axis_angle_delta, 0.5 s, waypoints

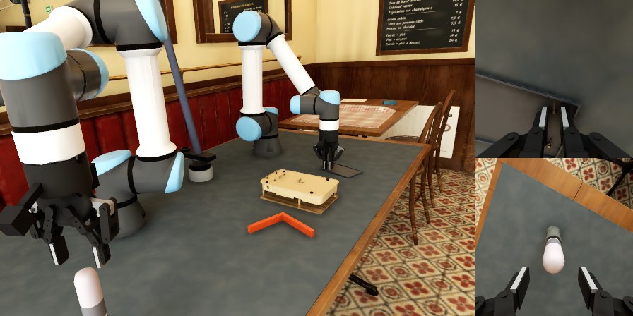R 473 -719 994, -1 1 -100, -89 -45 1, 61. L 418 330 788, 0 1 -100, -100 -2 0, 14. Camera 913 -887 1257, -59 74 -32, 79 61 -6

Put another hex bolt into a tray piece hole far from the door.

right position: 0.0 0.0 0.0; gripper: 6.1
left position: 0.0 0.4 2.4; rotation: 0.47 -0.88 0.07 0.1; gripper: 2.4
